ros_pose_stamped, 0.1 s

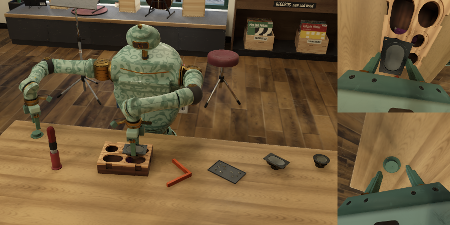R 427 -519 73, 0 0 -100, 76 65 0, 64. L 608 49 122, -4 0 -100, -100 -8 4, 68. Base. Camera 1924 413 1089, -85 -14 -50, -17 99 1
right_pose: {position: {x: 0.4266, y: -0.5188, z: 0.0727}, orientation: {x: 0.416, y: 0.909, z: 0.000, w: 0.000}}
right_gripper: {position: 0.0644}
left_pose: {position: {x: 0.6078, y: 0.0489, z: 0.1222}, orientation: {x: 0.735, y: -0.678, z: -0.012, w: 0.014}}
left_gripper: {position: 0.0680}
base: {forward: 0.0000, left: 0.0000, turn_left: 0.000}

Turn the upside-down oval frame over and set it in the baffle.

right_pose: {position: {x: 0.4266, y: -0.5187, z: 0.0727}, orientation: {x: 0.416, y: 0.909, z: 0.000, w: 0.000}}
left_pose: {position: {x: 0.6086, y: 0.0477, z: 0.1125}, orientation: {x: 0.734, y: -0.676, z: -0.030, w: 0.058}}
left_gripper: {position: 0.0580}
